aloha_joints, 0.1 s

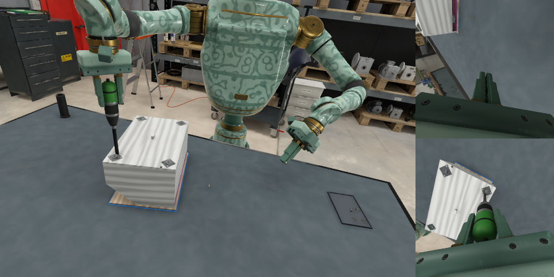R joints 87 44 -67 61 123 -128 22, 572 -397 331, 0 1 -100, 62 -79 0, 34. L joints 43 45 -58 104 72 -51 74, 503 125 158, 43 -57 -70, -6 76 -65, 2. Torso joints 385. Base. Camera 1129 -148 574, -86 2 -51, -4 99 10
[0.742, 0.786, -1.017, 1.819, 1.258, -0.898, 1.293, 0.02, 1.517, 0.776, -1.166, 1.073, 2.143, -2.242, 0.389, 0.31, 0.385, 0.000, 0.000, 0.000]

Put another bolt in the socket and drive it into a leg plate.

[0.732, 0.734, -1.030, 1.836, 1.150, -0.862, 1.211, 0.00, 1.508, 0.776, -1.163, 1.073, 2.131, -2.229, 0.382, 0.23, 0.384, 0.000, 0.000, 0.000]
